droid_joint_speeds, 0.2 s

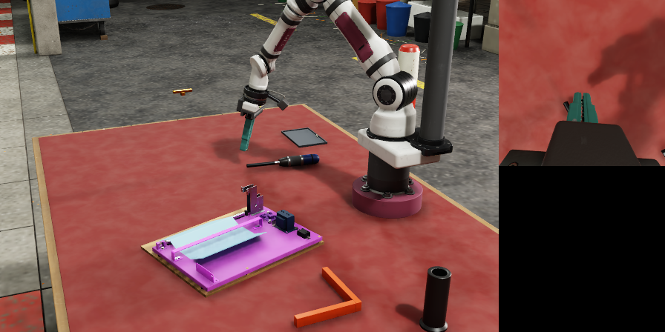R joints 59 37 108 8 29 -40, 245 -362 821, 19 -11 -97, -63 -77 -4, 2. Camera 795 1218 1456, -31 -87 -38, -94 34 -2

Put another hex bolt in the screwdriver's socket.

[-0.20, 0.02, 0.15, 0.26, -0.27, -1.01, 1.00]
